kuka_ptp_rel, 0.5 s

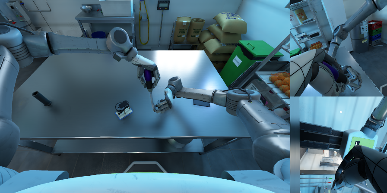R joints 53 38 -83 71 -23 99 -1, 440 -49 130, -39 88 -29, -88 -25 41, 0, tips 19 46 121, 19 57 124, 7 47 72, -11 45 64. L joints 86 50 -89 97 -42 47 137, 498 -21 272, -31 -11 -94, -3 99 -11, 20, tips 16 -33 133, 27 -70 135, 8 -68 134, -12 -46 60. Torso joints 722. Base. Head 0 52. Camera 132 0 653, 61 0 -79, 0 -100 0

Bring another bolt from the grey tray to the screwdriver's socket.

R: GRIP(0.3)
R: SET_index({index_x 0.5, index_y -1.6, index_z 0.2})
L: PTP_REL {A1 -0.64, A2 -0.43, A3 -0.48, A4 0.50, A5 -0.70, A6 -1.19, A7 0.08}
L: GRIP(4.7)
